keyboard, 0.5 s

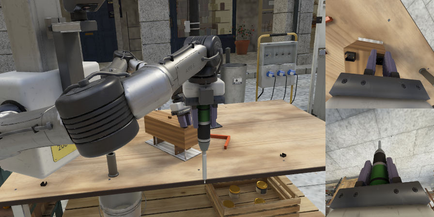R 88 245 647, 0 100 -1, 100 0 5, 33. L 77 447 1157, 18 96 -21, -77 0 -64, 18. Base. Camera 629, -2 30 95, 100 6 0

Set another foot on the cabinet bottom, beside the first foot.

R> x33 L> r1 z11
